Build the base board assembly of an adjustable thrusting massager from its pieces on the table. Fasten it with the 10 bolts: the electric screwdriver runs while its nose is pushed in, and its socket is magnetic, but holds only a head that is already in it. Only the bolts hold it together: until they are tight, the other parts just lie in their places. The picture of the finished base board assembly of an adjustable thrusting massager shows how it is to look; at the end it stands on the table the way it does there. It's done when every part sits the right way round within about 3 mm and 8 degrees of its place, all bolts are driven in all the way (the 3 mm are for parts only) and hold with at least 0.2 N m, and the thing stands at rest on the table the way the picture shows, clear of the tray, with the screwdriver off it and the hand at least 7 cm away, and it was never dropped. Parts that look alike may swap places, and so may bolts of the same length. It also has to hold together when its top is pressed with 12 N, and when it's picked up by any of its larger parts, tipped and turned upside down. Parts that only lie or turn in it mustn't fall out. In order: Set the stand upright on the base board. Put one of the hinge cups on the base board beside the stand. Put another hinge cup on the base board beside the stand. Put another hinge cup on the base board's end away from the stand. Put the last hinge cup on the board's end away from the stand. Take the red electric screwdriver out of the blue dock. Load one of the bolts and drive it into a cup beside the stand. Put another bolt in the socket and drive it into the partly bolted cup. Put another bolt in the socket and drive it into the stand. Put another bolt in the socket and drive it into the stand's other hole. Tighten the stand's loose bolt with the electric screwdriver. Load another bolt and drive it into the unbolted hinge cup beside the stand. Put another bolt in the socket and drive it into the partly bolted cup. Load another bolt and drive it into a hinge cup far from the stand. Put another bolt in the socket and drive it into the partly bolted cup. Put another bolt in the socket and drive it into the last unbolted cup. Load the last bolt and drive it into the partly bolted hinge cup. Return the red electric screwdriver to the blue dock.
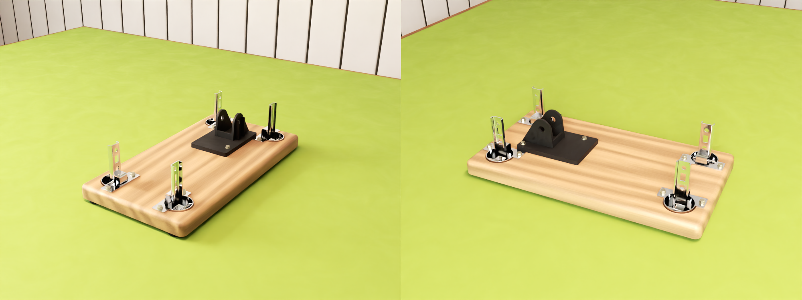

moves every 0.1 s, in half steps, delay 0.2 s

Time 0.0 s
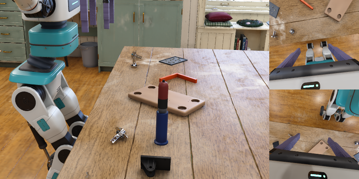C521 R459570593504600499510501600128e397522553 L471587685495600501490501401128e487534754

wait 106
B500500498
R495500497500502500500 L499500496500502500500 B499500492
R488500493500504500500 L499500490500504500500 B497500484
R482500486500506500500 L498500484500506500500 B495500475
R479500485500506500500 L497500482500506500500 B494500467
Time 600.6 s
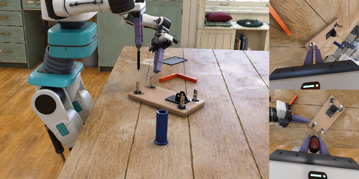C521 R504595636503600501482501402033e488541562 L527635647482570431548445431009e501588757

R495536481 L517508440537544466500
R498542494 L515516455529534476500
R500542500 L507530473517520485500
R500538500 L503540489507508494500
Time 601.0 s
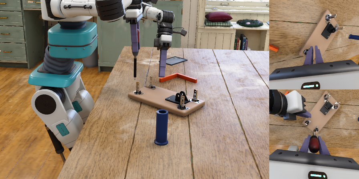C521 R501601626503600500482501402033e480545553 L532635632489592462501462408009e513575727

R500530500 L501542498
R500520500 L500540500
R498508501 L500534500
L500524500
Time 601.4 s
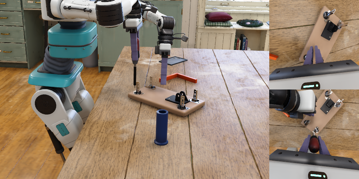C521 R501609626503600500482501402033e480550552 L534643628491595471490470405009e512575718

R500498500 L498514501
L498508501
hold
hold
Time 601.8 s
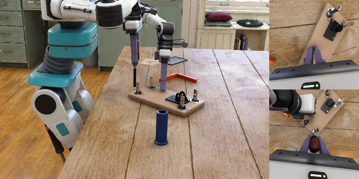C521 R501611626503600500482501402033e480550552 L534648628491595471490470405009e511578717

hold
hold
hold
hold
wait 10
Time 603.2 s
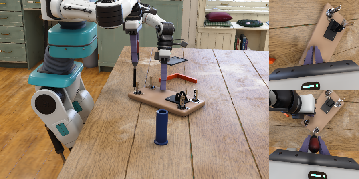C521 R501611626503600500482501402033e480551552 L534648628492595471490470405009e511578718

hold
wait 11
R502500499
R504506501
R506510500
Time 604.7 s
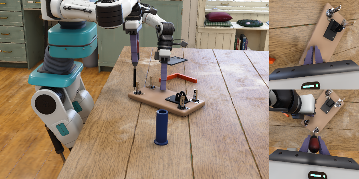C521 R501611626503600500482501402033e480551552 L534648628492595471490470405009e511578718

R506508500
R504506499
R501502502
R499502502
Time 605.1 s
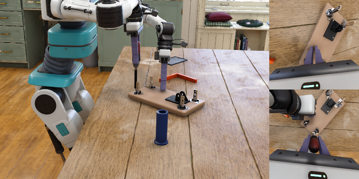C521 R502612626503600500482501402033e480551553 L534648628492595471490470405009e511578718

R497502503500498500500
R496502501
R495500497
R497500495
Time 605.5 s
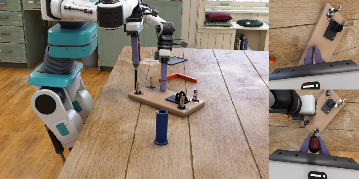C521 R502613626503600500482500402033e481551553 L534648628492595471490470405009e511578718

R501500496
R503498497
R504498499
R504498499
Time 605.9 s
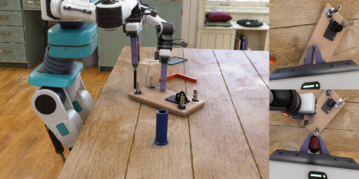C521 R501613626503600500482501402033e480552552 L534648628492595471490470405009e511578718

R502500501
hold
R501500502
R501500502
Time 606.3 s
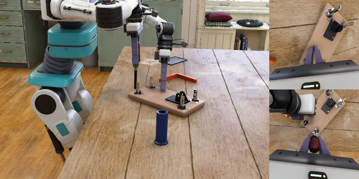C521 R502613626502600500482501402033e480552552 L534648628492595471490470405009e511578718

R498500501
R498500499
R499500498
R501500498
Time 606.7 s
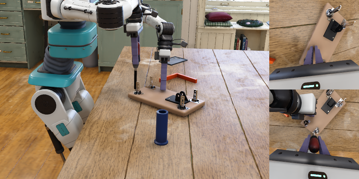C521 R501613626502600500482500402033e480552553 L534648628492595471490470405009e511578718

R503500497
hold
R502500499
hold
